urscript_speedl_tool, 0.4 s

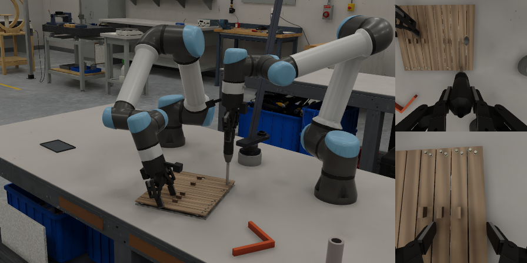R -84 668 1417, 34 94 -7, -38 7 -92, 85. L 129 482 1565, -1 100 0, 38 1 92, 35. Camera 698, 1 29 96, 100 -3 0

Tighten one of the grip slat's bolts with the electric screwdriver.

speedl(in_tool([0.000, 0.000, 0.000, 0.00, 0.00, 0.00]), a=5) # right
rq_move(0) # right
speedl(in_tool([-0.001, 0.001, 0.001, 0.00, 0.00, 0.00]), a=5) # left
rq_move(181) # left
